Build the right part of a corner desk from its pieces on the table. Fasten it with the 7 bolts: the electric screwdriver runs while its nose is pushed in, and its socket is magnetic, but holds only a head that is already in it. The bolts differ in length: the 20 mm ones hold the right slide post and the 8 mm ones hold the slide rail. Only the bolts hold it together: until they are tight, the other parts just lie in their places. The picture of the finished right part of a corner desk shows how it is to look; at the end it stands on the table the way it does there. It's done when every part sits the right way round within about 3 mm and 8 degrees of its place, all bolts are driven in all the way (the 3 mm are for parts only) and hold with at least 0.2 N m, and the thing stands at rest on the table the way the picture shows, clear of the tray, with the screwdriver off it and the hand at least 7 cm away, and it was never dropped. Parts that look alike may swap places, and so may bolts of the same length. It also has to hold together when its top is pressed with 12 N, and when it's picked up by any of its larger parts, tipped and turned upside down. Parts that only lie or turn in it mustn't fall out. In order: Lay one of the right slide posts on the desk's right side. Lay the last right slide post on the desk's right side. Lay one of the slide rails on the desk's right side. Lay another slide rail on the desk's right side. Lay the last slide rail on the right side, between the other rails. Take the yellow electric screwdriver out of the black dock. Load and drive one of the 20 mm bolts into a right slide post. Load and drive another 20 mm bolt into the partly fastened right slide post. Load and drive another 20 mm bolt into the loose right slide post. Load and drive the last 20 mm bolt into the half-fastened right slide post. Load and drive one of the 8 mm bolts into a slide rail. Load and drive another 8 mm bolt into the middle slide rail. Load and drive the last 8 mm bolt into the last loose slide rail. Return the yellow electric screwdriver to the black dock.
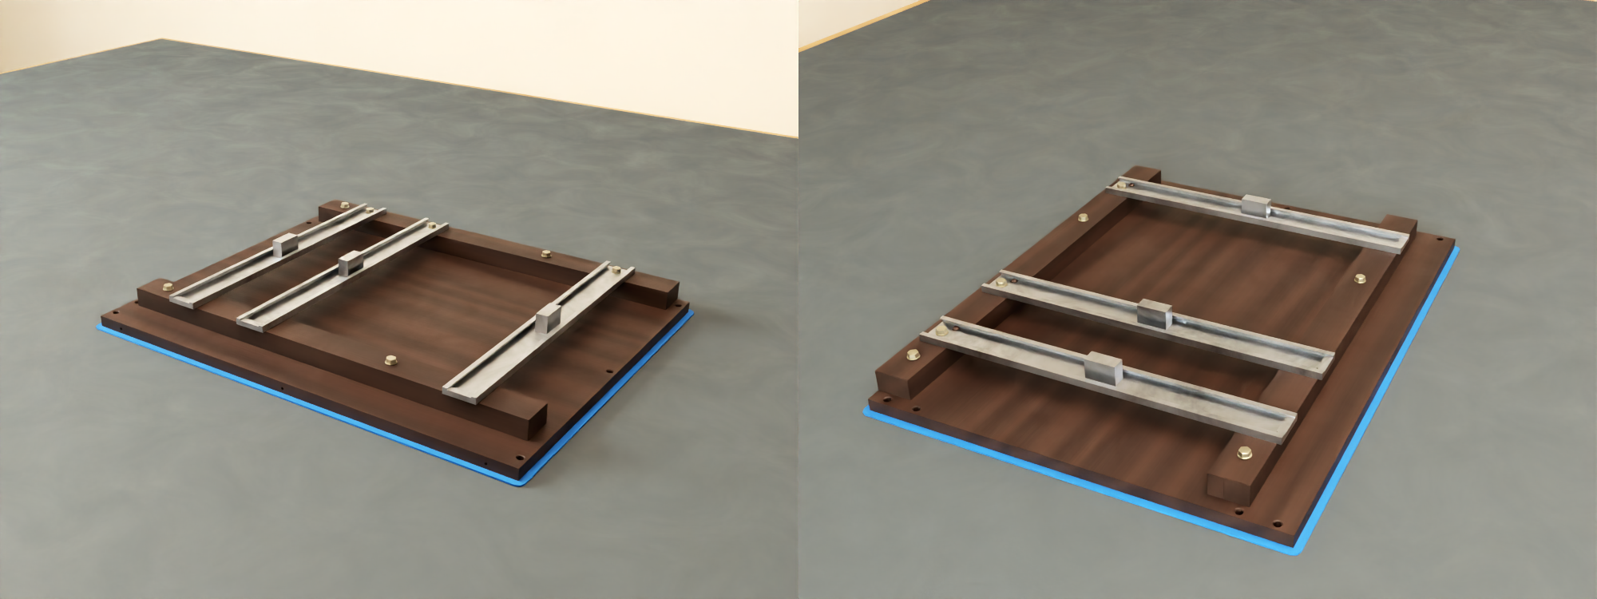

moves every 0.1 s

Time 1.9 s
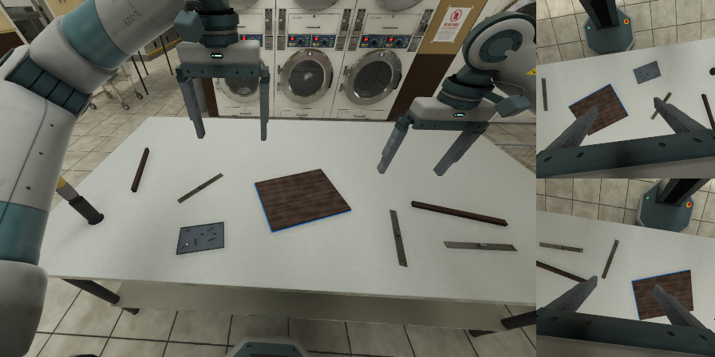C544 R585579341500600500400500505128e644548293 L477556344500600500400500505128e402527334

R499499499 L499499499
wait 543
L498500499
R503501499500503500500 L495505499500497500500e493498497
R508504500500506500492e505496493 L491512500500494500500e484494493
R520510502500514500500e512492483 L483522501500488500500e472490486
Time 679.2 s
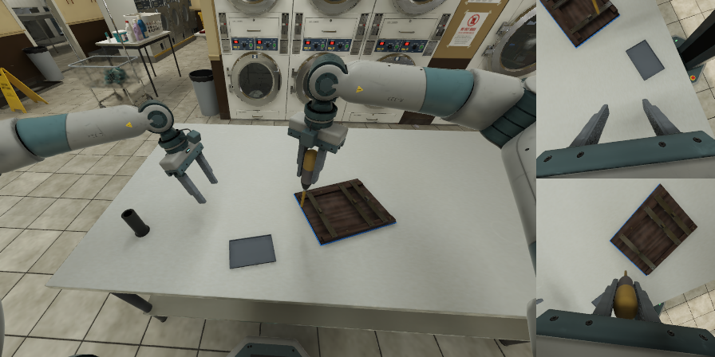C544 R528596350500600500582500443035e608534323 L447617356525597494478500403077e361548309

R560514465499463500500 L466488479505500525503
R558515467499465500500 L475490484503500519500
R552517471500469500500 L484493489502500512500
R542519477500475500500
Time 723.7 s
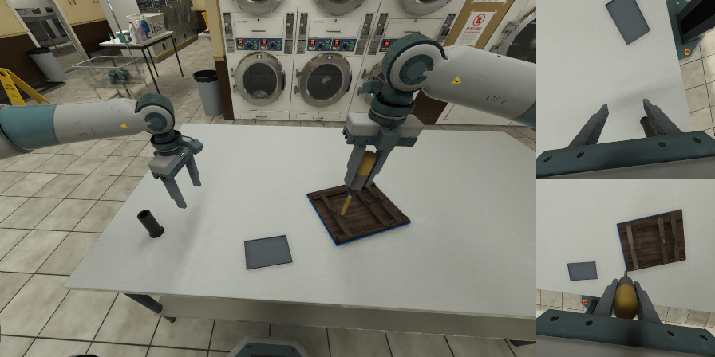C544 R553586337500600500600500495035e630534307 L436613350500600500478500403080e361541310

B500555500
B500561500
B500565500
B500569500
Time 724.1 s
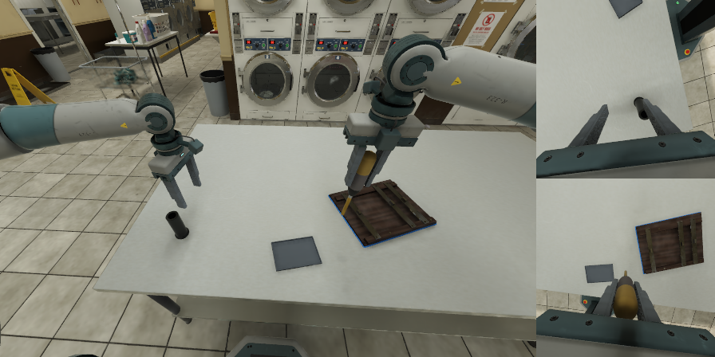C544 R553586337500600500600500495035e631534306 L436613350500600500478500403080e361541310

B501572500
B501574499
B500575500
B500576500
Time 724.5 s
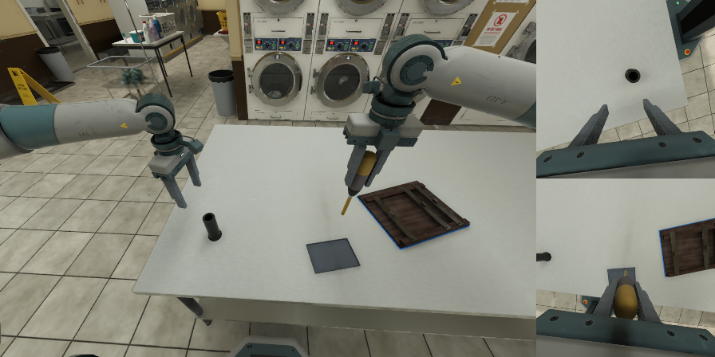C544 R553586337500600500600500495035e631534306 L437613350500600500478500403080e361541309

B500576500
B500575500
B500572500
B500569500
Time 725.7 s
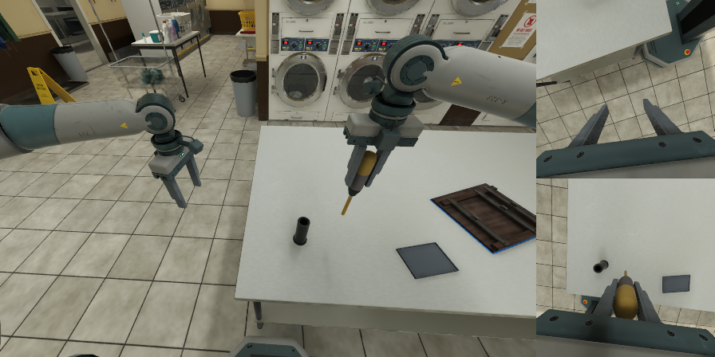C544 R554586337500600500600500495035e632534306 L437613350500600500478500403080e362541310

B500514501
hold
hold
hold
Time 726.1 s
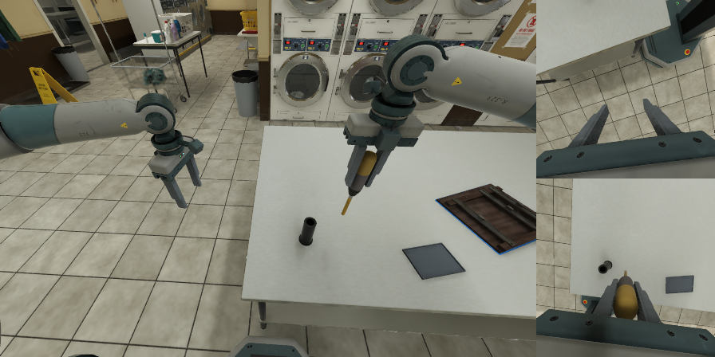C544 R554586337500600500600500495035e632534306 L437613350500600500478500403080e362541310

hold
hold
hold
hold
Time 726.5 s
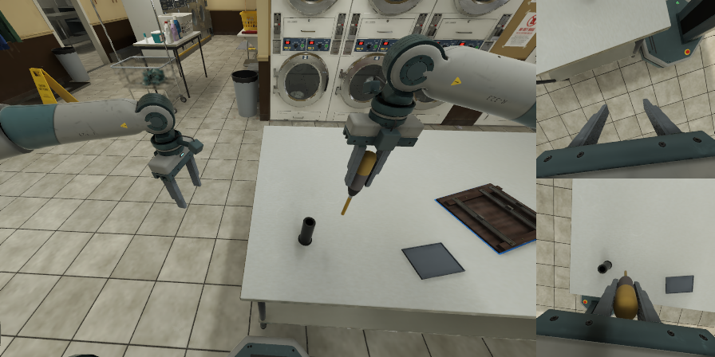C544 R553586337500600500600500495035e631534307 L437613350500600500478500403080e362541310

hold
hold
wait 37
R499498499500502500500
R498497498500505500500
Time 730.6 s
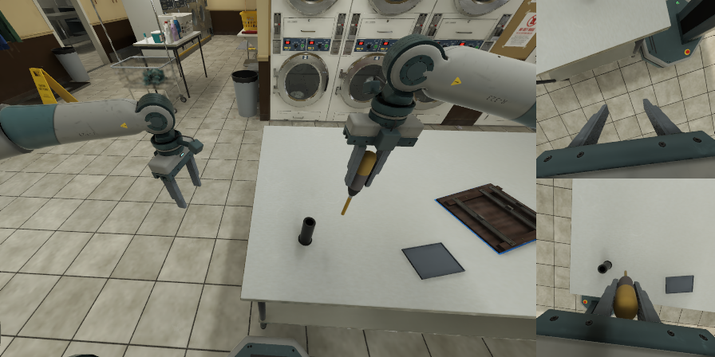C544 R553586337500600500600500494035e631534307 L437613350500600500478500403080e361541310

R496497498500511500500
R495496498500517500500
R491496498500523500500
R487495497500527500500
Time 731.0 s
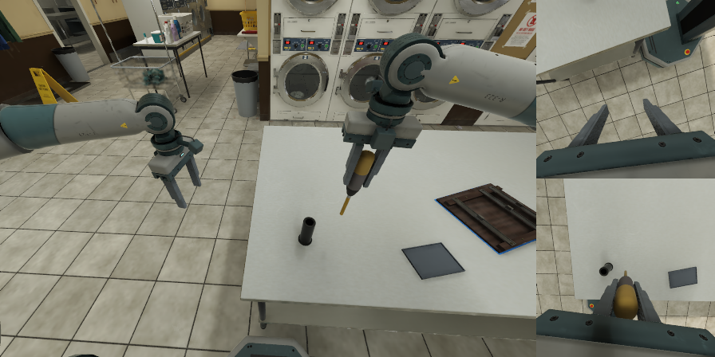C544 R552585337500600500598500479035e630533307 L437613350500600500478500403080e361541310

R481496496500527500500
R474497496500524500500
R465500497500518500500
R458503498500512500500
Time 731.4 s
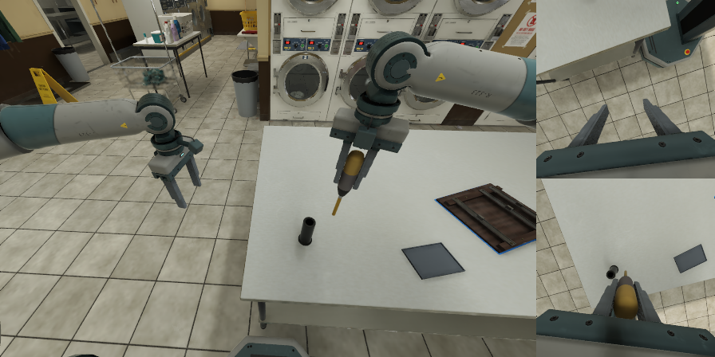C544 R544585336500600500588500453035e625531312 L437613350500600500478500403080e361541310

R457505498500508500500
R462506498501505500500
R472505497501504500500
R483503497
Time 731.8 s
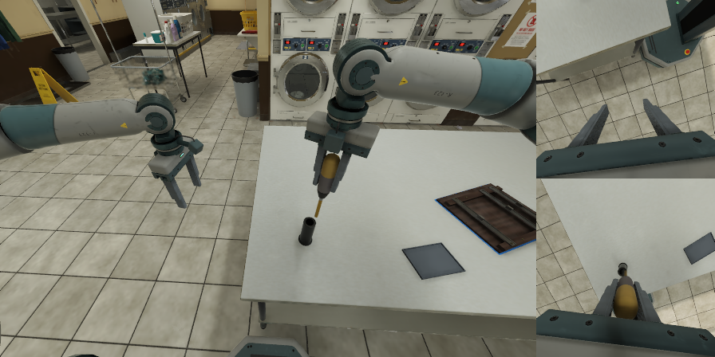C544 R532587335501600500585499447035e615530319 L437613350500600500478500403080e362541310

R491501497
hold
hold
hold
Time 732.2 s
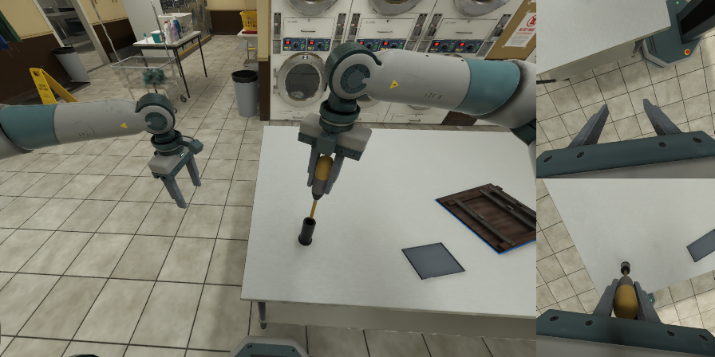C544 R529588335500600500584500446035e612530320 L437613350500600500478500403080e362541310

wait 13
R500500498
R500502498
R500507497
R501513497e502507500
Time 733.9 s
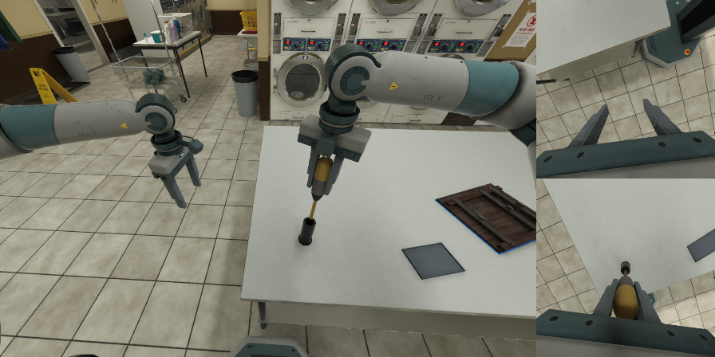C544 R529589335500600500584500446035e612530320 L437613350500600500478500403080e362541310

R501518497
R501521498
R500524498
R500527499
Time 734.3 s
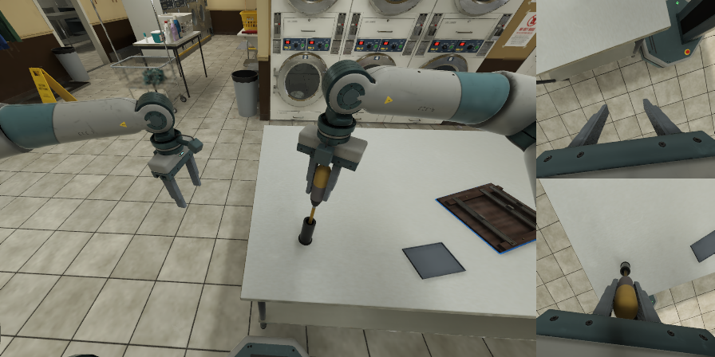C544 R529595335500600500584500446035e613533320 L437613350500600500478500403080e362541310

R501531499
R502534498
R502535498
R501536497
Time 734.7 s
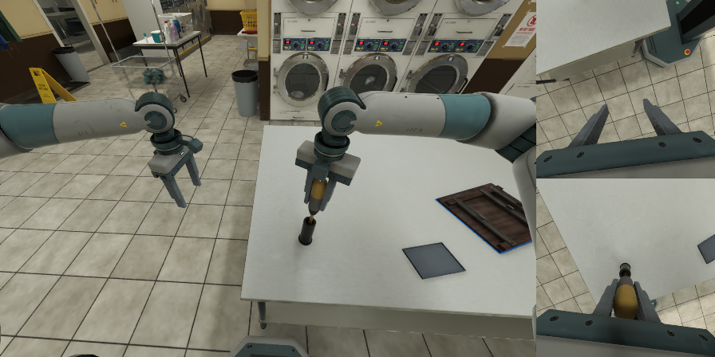C544 R530606334500600500584500446035e613540321 L437613350500600500478500403080e362541310

R501532498
R500527498
R500519499
R500513499
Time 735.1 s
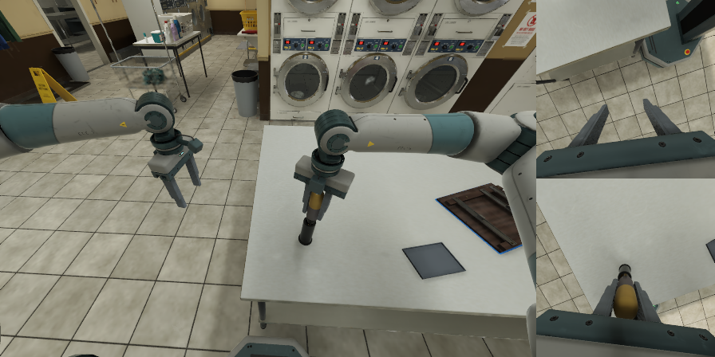C544 R530616334500600500584500446035e614547321 L437613350500600500478500403080e362541310

R500509499e499504501
R500508499
hold
hold
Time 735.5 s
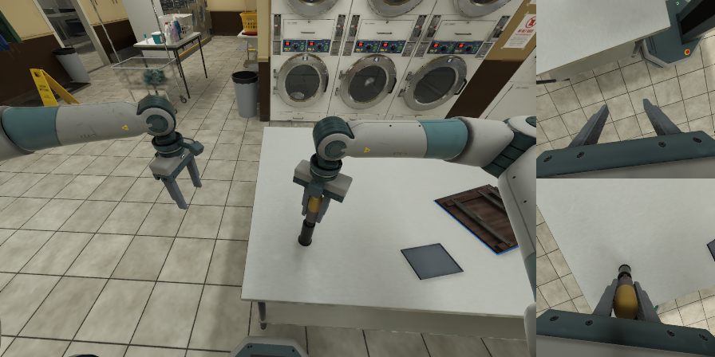C544 R530619335501600500584499446035e613549322 L437615350500600500478500403080e362542310

hold
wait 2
R500508499
hold
R500508499500500501500
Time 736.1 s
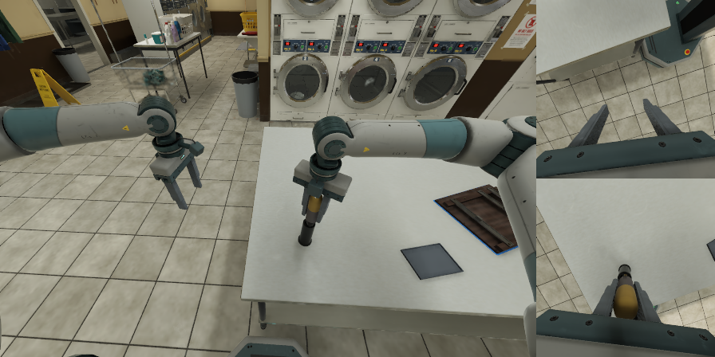C544 R530619335501600500584499446035e613549322 L437615350500600500478500403080e362542310

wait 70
R500507499
R500506499
R499503499
R499500500
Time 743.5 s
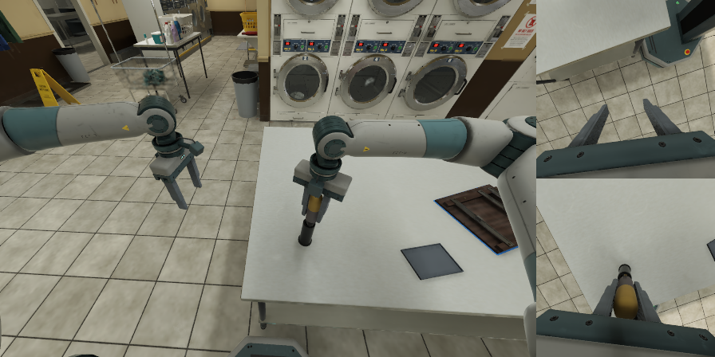C544 R530619335501600499584499446035e613549322 L437615350500600500478500403080e362542310

R499497500
R499495500
R499494500
hold
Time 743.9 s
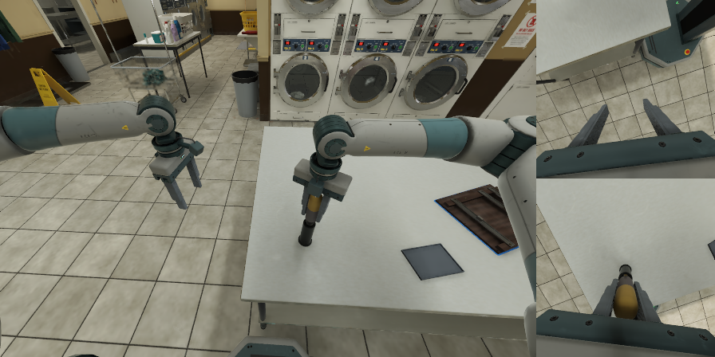C544 R529618335500600500584500446035e613548321 L437615350500600500478500403080e362542310

hold
hold
hold
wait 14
R500499500
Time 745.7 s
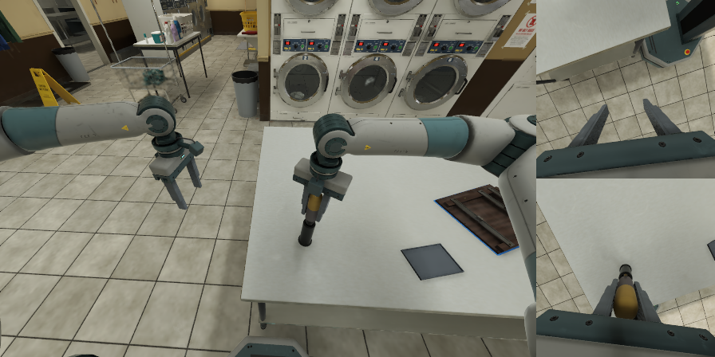C544 R529618335500600500584500446035e613548322 L437615350500600500478500403080e362542310

hold
R500501500
R500503499
R501504498
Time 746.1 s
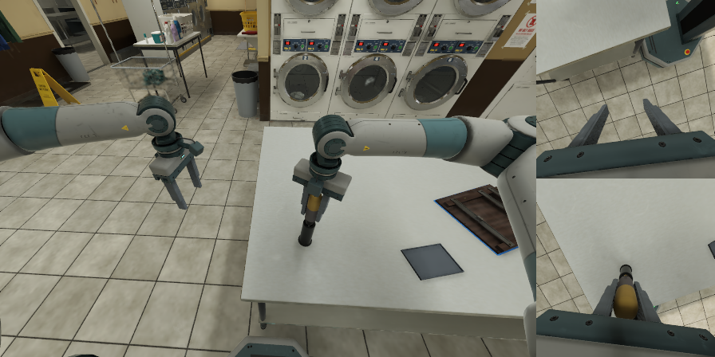C544 R529618335500600500584500446035e613548322 L437615350500600500478500403080e362542310

R501504498
R501504498
R501505498
R501504498
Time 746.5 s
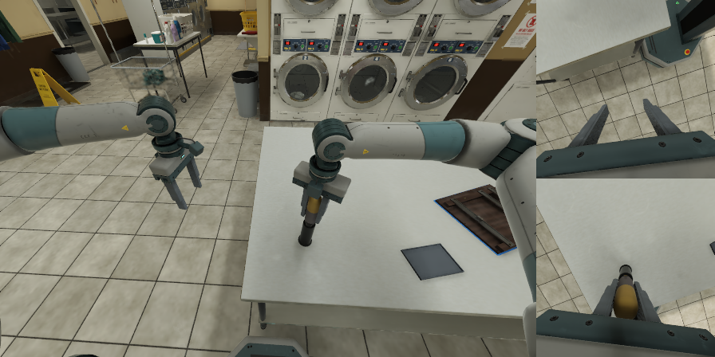C544 R529620335500600500584500446035e613550322 L437615350500600500478500403080e362542310

R501503498
hold
hold
R500500497
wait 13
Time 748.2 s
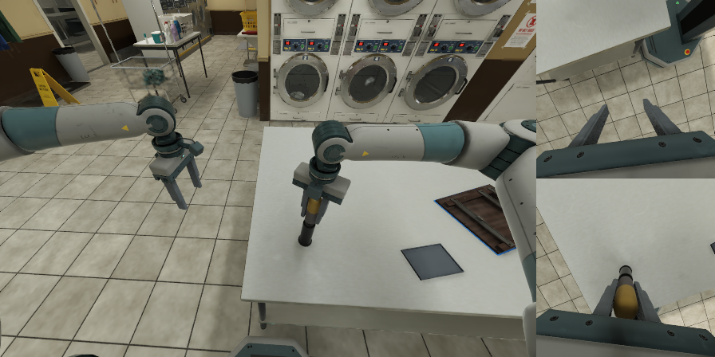C544 R529621335500600501584500446035e613550322 L437615350500600500478500403080e362542310

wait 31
R500500497499500500531
R500501497
hold
hold
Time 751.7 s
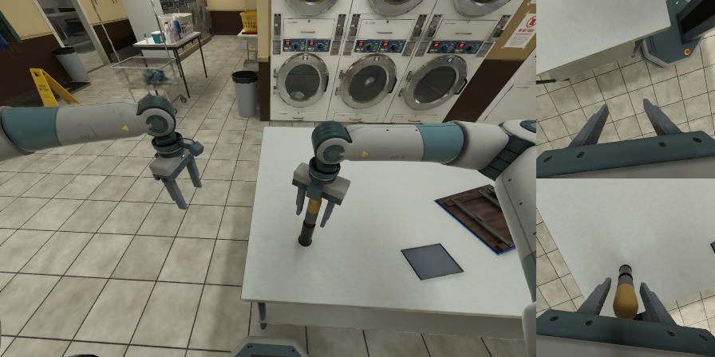C544 R529621335500600500584500446066e613551322 L437615350500600500478500403080e362542310

hold
R500496499
R500490499500500500504
R500479500
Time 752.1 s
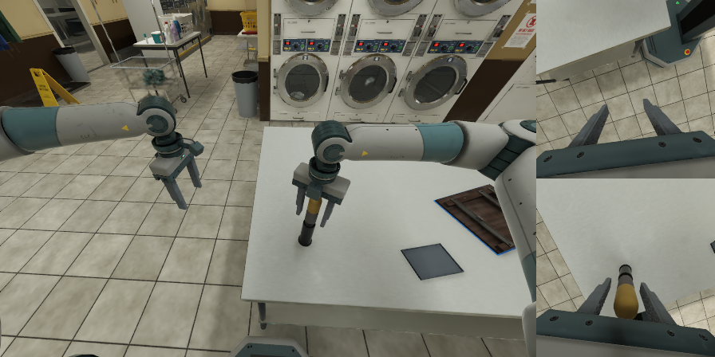C544 R529621335500600500584499446070e613550322 L437615350500600500478500403080e362542310

R500467500500500500503
R501457500
R502451499500500500503
R502448498
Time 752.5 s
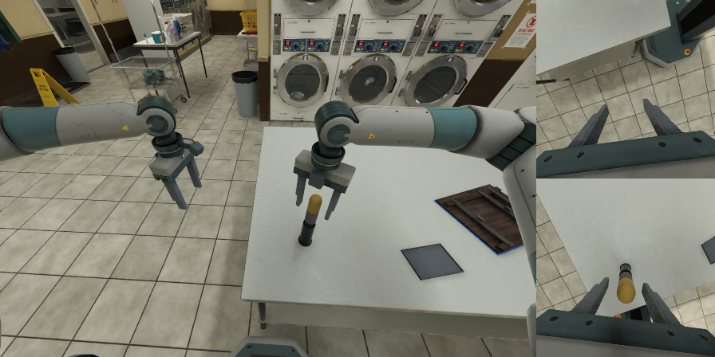C544 R529609335500600500584500446076e613543322 L437615350500600500478500403080e362542310

R501447498500500500503e499466496
R500447499
R499449499
R499456499
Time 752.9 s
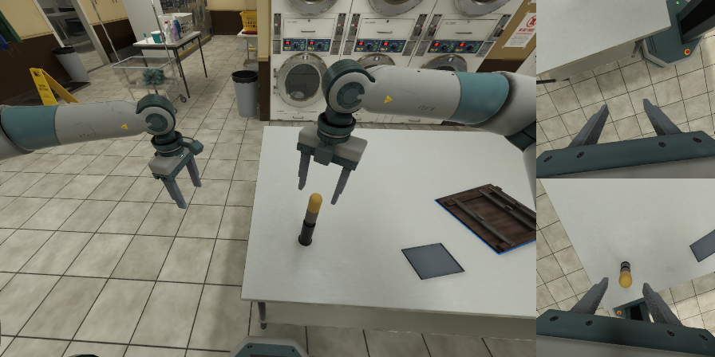C544 R529592335500600500584500446079e613532320 L437614350500600500478500403080e362541310

R499466498
R500479498
R501489499
R501495499
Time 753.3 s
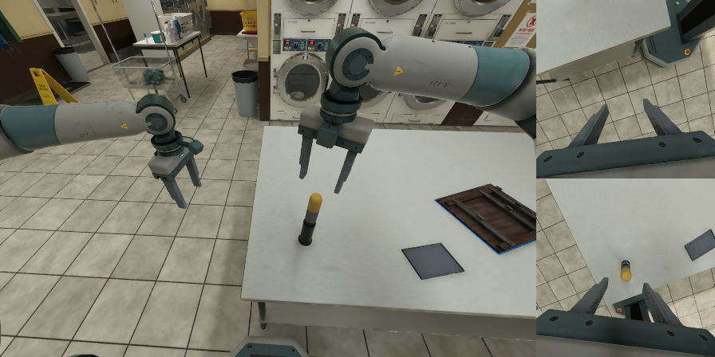C544 R529583335500600500584499446079e612527320 L437614350500600500478500403080e362541310

hold
hold
hold
hold
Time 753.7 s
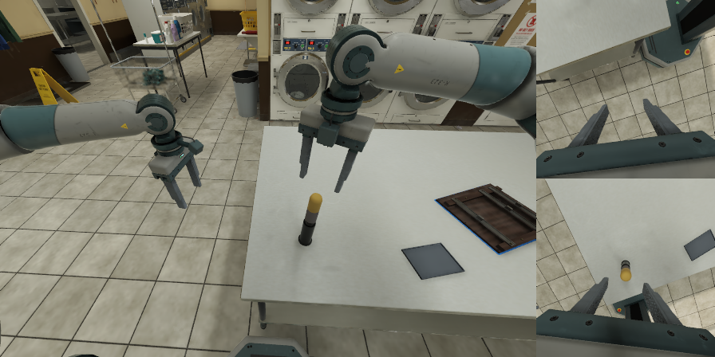C544 R529583335500600500584499446079e612526320 L437614350500600500478500403080e362541310

hold
hold
hold
hold
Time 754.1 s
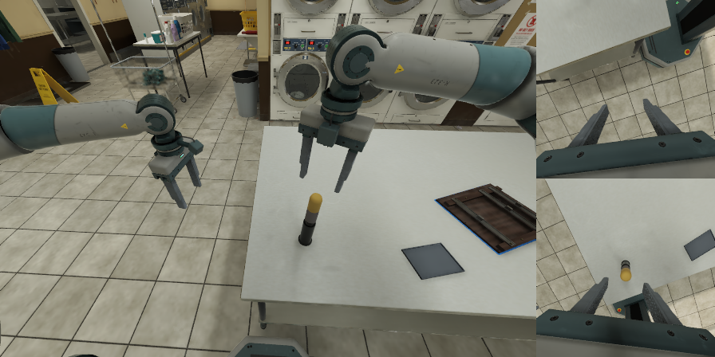C544 R529583335500600500584499446079e612526320 L437614350500600500478500403080e362541310

done
